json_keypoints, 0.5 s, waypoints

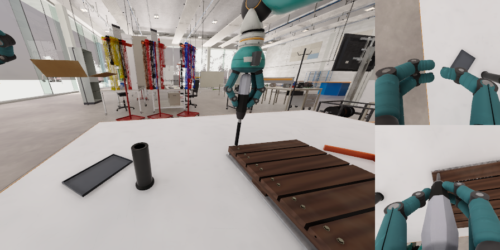R 573 -203 194, 3 0 -100, 0 -100 0, 19, tips 0 -18 144, 12 16 146, -12 20 146. L 518 373 291, 42 0 -91, 1 -100 0, 8, tips 0 13 129, 12 -12 131, -12 -12 131. Base. Head -4 20. Camera 197 -7 260, 94 -7 -34, -8 -100 0
{"right": {"points": [569.2, -203.7, 313.7, 573.1, -184.2, 193.8, 573.1, -222.7, 193.7], "thumb": [0.0, -17.7, 144.4], "index": [11.5, 15.8, 145.8], "middle": [-11.5, 20.1, 145.7]}, "left": {"points": [467.5, 373.5, 400.1, 518.3, 359.3, 291.4, 518.2, 387.6, 291.3], "thumb": [0.0, 13.2, 129.4], "index": [11.5, -12.2, 131.2], "middle": [-11.5, -12.1, 130.9]}, "base": [0.0, 0.0, 0.000], "head": [-0.076, 0.348]}

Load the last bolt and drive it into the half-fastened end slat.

{"right": {"points": [570.0, -205.1, 305.7, 573.3, -192.7, 185.9, 573.2, -216.2, 185.7], "thumb": [0.0, 5.3, 133.4], "index": [11.5, -3.2, 137.8], "middle": [-11.5, 1.1, 138.7]}, "left": {"points": [468.4, 374.2, 400.6, 518.4, 359.3, 291.6, 518.6, 387.7, 291.5], "thumb": [0.0, 12.6, 129.4], "index": [11.5, -11.6, 131.1], "middle": [-11.5, -11.7, 130.8]}, "base": [-0.3, 0.0, 0.000], "head": [-0.074, 0.348]}
